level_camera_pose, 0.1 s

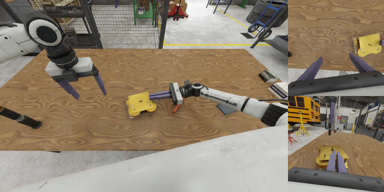R 43 480 342, -98 21 -3, -2 4 100, 6. L -243 358 273, 0 100 0, 98 0 20, 110. Base. Head -12 54. Camera 567, 0 81 59, 100 0 0
R511620335402521497498504600006 L439590318500600500598500520110 B500500500 E500500

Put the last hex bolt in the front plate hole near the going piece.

R511621336402522497498504600000
